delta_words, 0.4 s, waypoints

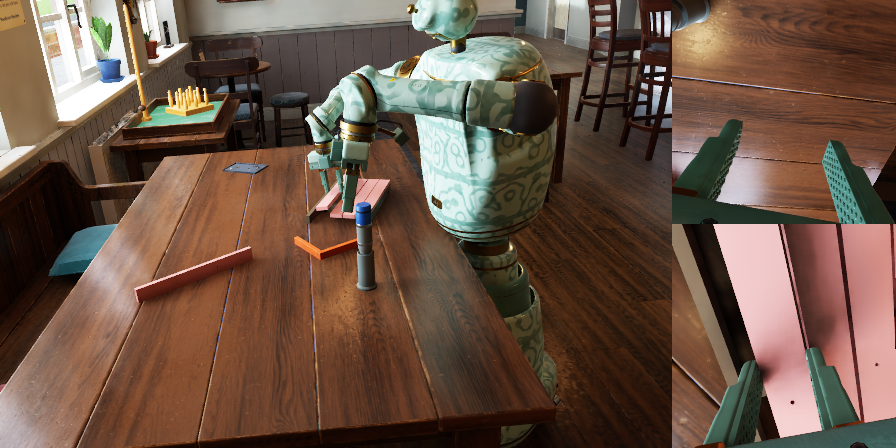R -44 619 1734, 13 99 -5, 95 -14 -29, 34. L -3 412 1083, -19 98 -7, -1 -7 -100, 62. Base. Camera 683, -2 39 92, 100 6 0

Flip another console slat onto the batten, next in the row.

R right 2 down 12 near 2 tipright 1 close 10 L away 1 B500500500
